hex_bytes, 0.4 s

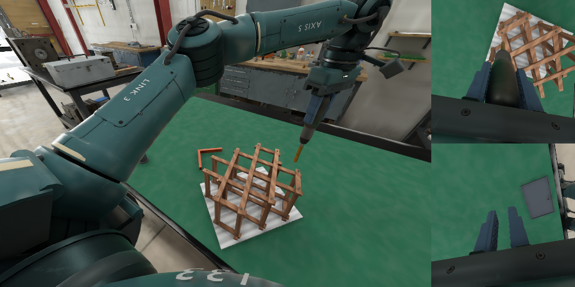R 508 304 21, 0 100 0, -69 0 -72, 16. L 258 199 367, -1 100 0, -89 0 -45, 35. Base. Head 34 38. Camera 570, 0 62 79, 100 0 0

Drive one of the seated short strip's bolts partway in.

800800800800800800DAB800800800800800800FEF80D7A97C3800800
